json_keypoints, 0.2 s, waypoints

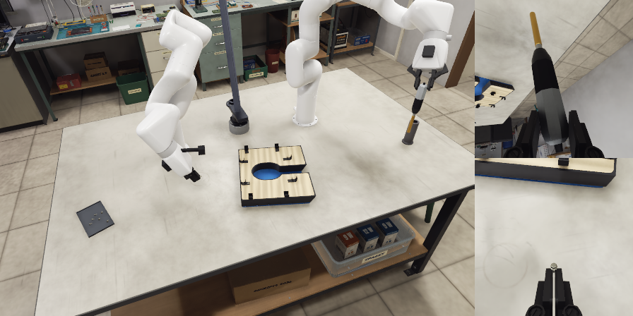R 365 -300 104, 8 45 -89, 98 -18 0, 2. L 459 572 341, 48 -43 -76, 82 53 21, 31. Camera 1276 -384 923, -74 21 -64, 32 95 -6
{"right": {"points": [354.8, -353.6, 211.2, 353.8, -298.2, 104.2, 375.3, -302.2, 104.1]}, "left": {"points": [401.8, 624.2, 432.5, 480.4, 585.9, 346.5, 438.5, 558.6, 335.5]}}

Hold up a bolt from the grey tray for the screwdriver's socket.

{"right": {"points": [354.8, -353.7, 211.1, 354.7, -298.5, 104.1, 374.4, -302.2, 104.1]}, "left": {"points": [373.8, 654.8, 433.9, 442.7, 611.6, 345.1, 426.9, 600.1, 340.8]}}
